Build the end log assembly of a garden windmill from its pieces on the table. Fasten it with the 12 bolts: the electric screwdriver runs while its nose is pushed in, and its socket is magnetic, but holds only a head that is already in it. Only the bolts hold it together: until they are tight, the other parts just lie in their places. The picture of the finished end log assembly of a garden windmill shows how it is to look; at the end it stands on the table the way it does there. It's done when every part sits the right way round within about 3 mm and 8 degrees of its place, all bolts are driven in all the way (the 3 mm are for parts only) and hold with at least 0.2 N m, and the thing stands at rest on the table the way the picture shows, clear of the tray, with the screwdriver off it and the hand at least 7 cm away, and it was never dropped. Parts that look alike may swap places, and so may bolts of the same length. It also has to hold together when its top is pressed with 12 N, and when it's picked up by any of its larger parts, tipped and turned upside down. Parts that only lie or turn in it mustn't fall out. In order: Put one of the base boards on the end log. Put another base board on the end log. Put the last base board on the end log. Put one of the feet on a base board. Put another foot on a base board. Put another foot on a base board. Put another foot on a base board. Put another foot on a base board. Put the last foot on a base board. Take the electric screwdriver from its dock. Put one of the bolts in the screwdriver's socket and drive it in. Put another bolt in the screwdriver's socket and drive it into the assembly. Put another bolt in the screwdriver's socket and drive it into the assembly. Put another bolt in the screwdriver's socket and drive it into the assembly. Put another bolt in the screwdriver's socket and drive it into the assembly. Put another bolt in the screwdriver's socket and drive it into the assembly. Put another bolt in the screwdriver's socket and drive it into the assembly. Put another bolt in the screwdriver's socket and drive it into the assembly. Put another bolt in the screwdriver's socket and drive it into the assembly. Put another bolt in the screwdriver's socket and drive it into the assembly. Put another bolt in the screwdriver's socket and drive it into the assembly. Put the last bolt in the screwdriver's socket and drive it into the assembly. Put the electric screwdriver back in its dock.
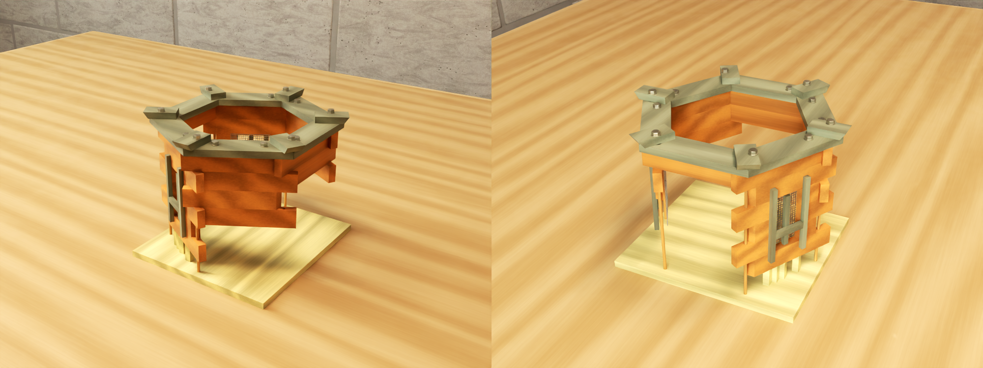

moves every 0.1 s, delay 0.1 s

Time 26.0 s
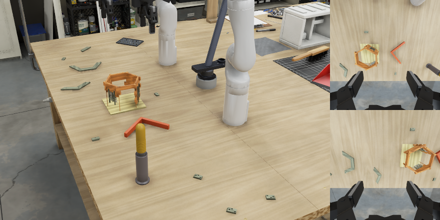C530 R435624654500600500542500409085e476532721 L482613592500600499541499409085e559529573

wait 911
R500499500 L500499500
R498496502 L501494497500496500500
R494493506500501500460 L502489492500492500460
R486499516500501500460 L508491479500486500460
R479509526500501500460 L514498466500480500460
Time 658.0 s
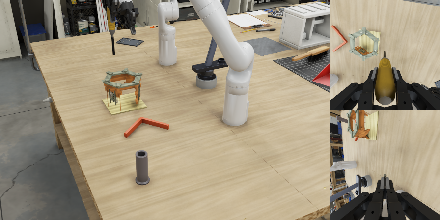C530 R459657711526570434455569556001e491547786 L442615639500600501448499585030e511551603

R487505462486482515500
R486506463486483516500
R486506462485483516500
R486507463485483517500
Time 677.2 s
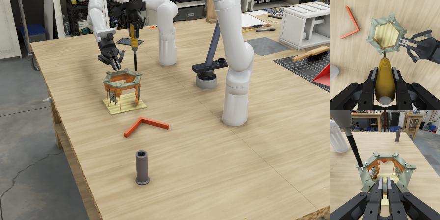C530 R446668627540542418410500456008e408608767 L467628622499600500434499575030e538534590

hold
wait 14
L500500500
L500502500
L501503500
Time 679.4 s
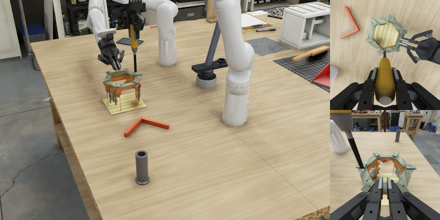C530 R446668627540542418410500456008e408608767 L467629622499600500434499575030e538534590

L499502500
L499503500
L500503499
L500502499
hold
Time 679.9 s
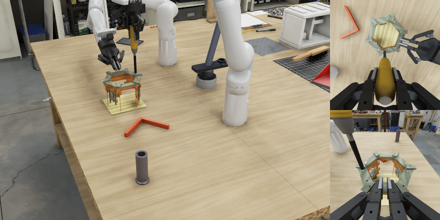C530 R446668627540542418410500456008e408608767 L467630622499600500434499575030e538535590

hold
hold
hold
hold
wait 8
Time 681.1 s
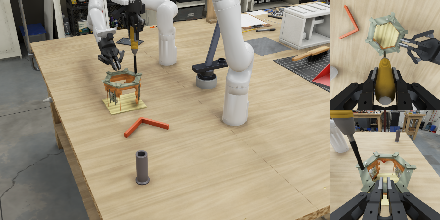C530 R446668627540542418410500456008e408608767 L467630622499600501434499575030e538534590

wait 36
L500501500
R500502500 L500503500
R500503500 L500505500
R500504500 L500506500
R499504501 L500506500
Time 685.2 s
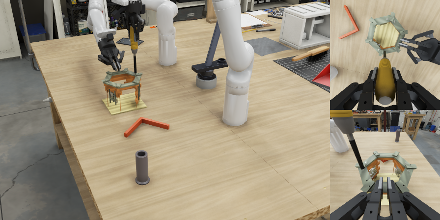C530 R446668627540542418410500456008e408608767 L467631622499600500434499575030e538534590

L501506500
hold
hold
hold
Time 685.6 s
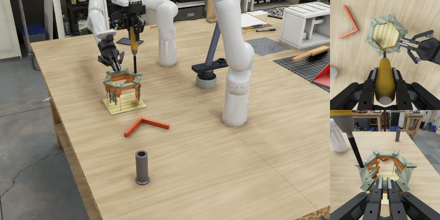C530 R446669628540542418410500456008e408609767 L467631622499600500434499575030e538534590

hold
L500506500
hold
hold
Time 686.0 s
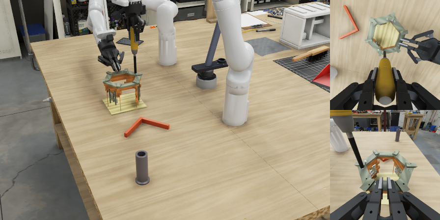C530 R446669628540542418410500456008e408609767 L467631622499600500434499575030e538534590

L501505500
hold
L501505500
L500506500
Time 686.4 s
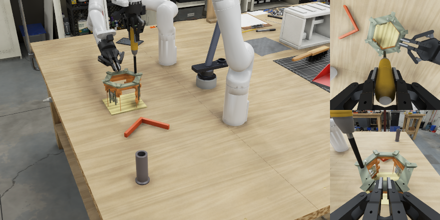C530 R446669628540542418410500456008e408609767 L467632622499600500434499575030e538534590

hold
hold
L500506500
hold
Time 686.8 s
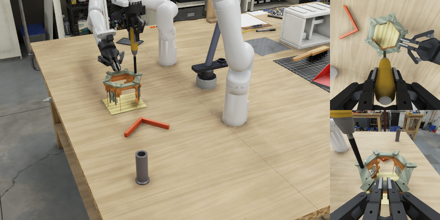C530 R446669628540542418410500456008e408609767 L467632622499600500434499575030e538535590

L500506501
hold
L500506500
hold
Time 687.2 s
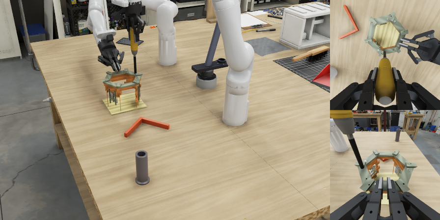C530 R446669628540542418410500456008e408609767 L467632622499600500434500575030e537535590

hold
L500507500
hold
hold
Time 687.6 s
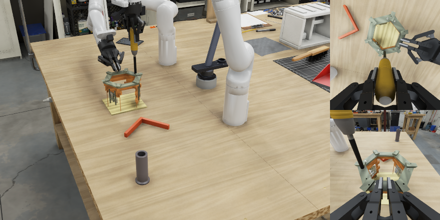C530 R446669628540542418410500456008e408609767 L467632622499600500434499575030e537535590

hold
hold
L500507499
hold
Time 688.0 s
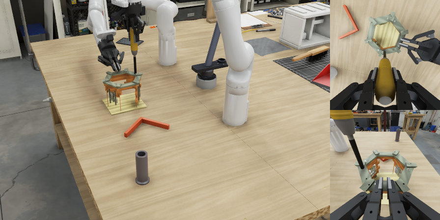C530 R446669628540542418410500456008e408609767 L467632622499600500434500575030e537535590

hold
hold
hold
hold
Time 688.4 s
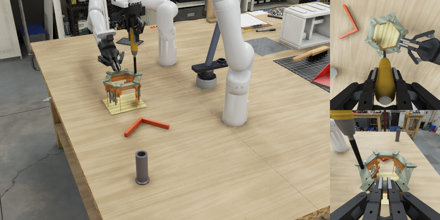C530 R446669628540542418410500456008e408609767 L467632622500600500434499575030e537535590

hold
hold
hold
hold
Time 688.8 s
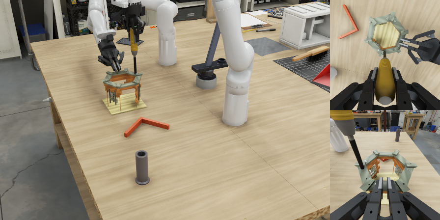C530 R446669628540542418410500456008e408609767 L467632622500600501434499575030e537535590

L500506500
hold
hold
hold
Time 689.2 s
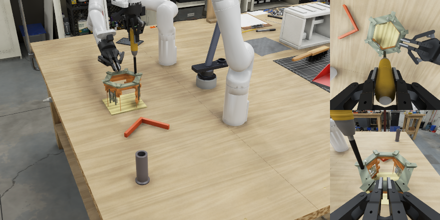C530 R446669628540542418410500456008e408609767 L467632622500600500434499575030e537535590

hold
hold
hold
hold
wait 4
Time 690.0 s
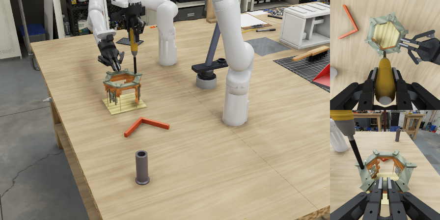C530 R446669628540542418410500456008e408609767 L467632622500600500434499575030e537535590

hold
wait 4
L500502500
L500497500
L500493500
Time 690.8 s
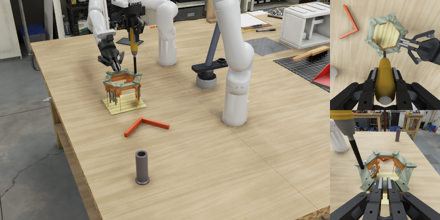C530 R446669628540542418410500456008e408609767 L467632622500600500434499575030e537535590

L500492499
L500488500
L500485501
R501497500 L501481500
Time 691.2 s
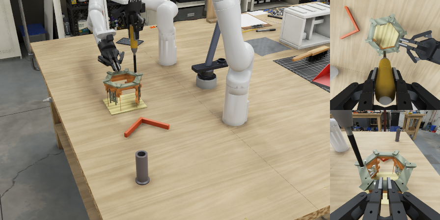C530 R446669628540542418410500456008e408609767 L467629622499600500434499575030e538534590

R501494501 L499476501
R498493505 L495475503
R494494511 L490479506
R490492520 L482486512500500499500
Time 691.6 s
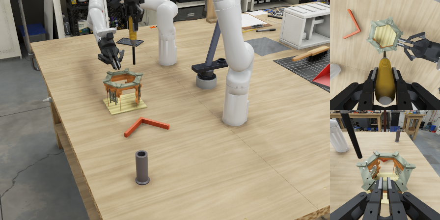C530 R445667629539542418410500456008e409608768 L466619623499600500434499575030e539534589

R488490527 L474491518
R487489533502502497500 L469497520
R490489535505504494500 L467498521
R491491538509507489500 L468498522
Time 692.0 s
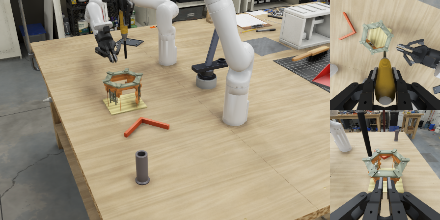C530 R441663641539542418409503458008e416606780 L455616630500600500434500575030e528539595

R493494541513510485500 L470499522
R493497542516512483500 L476499518
R495499541516513482500 L483499512
R496500541516515482500 L491499507
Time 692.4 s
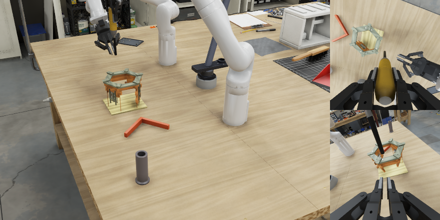C530 R438661659536550421407529476008e429592790 L443615638500600500434500575030e513549603

R498500543516515482500
R499500543516516482500
R500501542516516482500
R502502540515517483500
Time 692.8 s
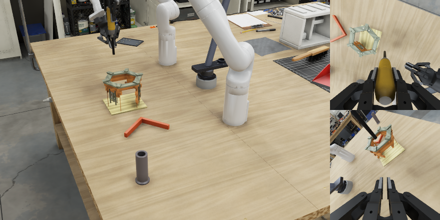C530 R437661677532558425417555507008e445576794 L442615639500600500434499575030e511552605

R501503539515518484500
R500502540515518484500
R498501540514518484500
R498501542513519484500
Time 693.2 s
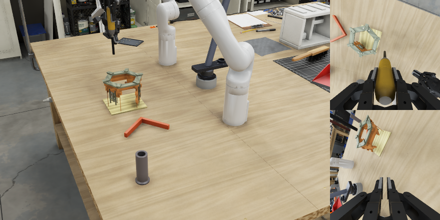C530 R438661694528566431438567540008e461561791 L442615639500600500434499575030e511551604

R501503543513520485500
R501504542514520486500
R500504539513520486500
R500504538513521486500
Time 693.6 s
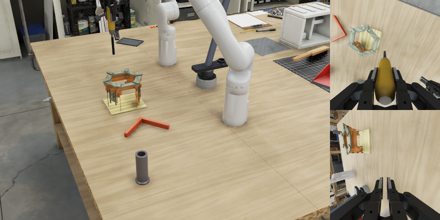C530 R438662712523574436469568567008e472551785 L442615639500600500434499575030e511551604

R501505538512522486500
R503505538512522487500
R503505538512522488500
R503504540511523488500
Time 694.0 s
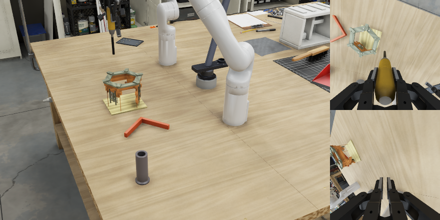C530 R439664728518580442507557582008e479545778 L442615639500600500434499575030e511551604

R502505542510523488500
R501506542510523489500e507496495
R502507540510524489500
R502508541510525490500
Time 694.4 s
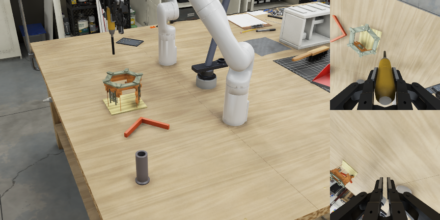C530 R440666745513585449544541580008e482542774 L442615639500600500434499575030e511551604

R501509541509525491500
R500509541509525491500
R500508541508525491500
R501508540508525492500
